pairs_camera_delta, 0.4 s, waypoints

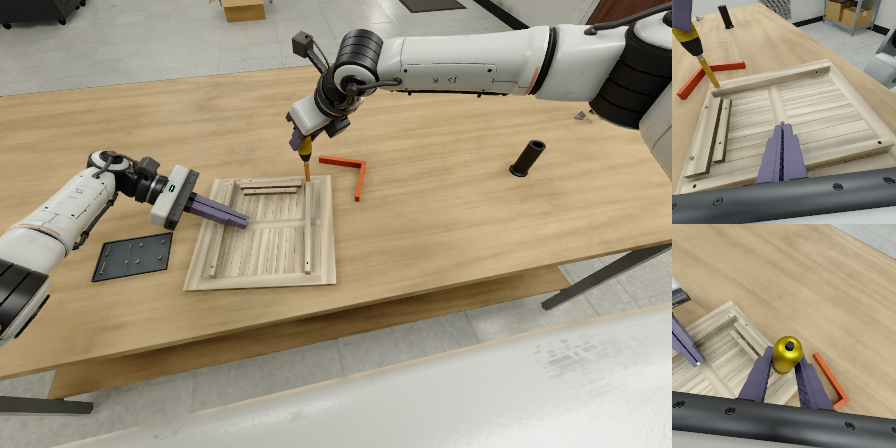R -72 -182 599, -40 10 91, 74 -55 38, 32. L -214 -6 634, 82 36 44, -5 82 -57, 2. Base. Head -12 55. Camera 543, 0 -58 -82

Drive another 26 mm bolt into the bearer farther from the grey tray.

R: position x=+0 y=+4 z=+6 rotation rx=-0.3 ry=+0.1 rz=+0.0 grip=-32 | L: position x=+0 y=+2 z=+3 rotation rx=-0.1 ry=-0.4 rz=+0.5 grip=-2 | base forward=+0 left=+0 turn_left=+0.0 | head pan=+0.6 tilt=+0.0
